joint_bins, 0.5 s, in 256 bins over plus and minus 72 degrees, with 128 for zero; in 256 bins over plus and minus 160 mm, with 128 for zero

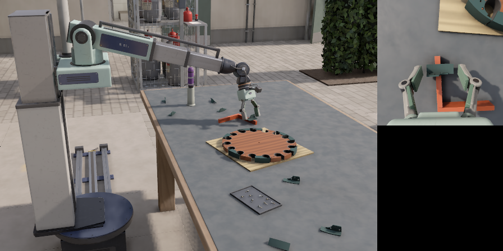R joints 9 76 143 142 -21 -65 64, 796 -199 35, 14 -36 -92, -92 -40 1, 72. Torso joints 695. Base. Camera 107 -1971 728, 20 91 -37, 98 -21 -1

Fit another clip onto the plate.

121 121 121 121 91 138 156 192 128 128 128 128
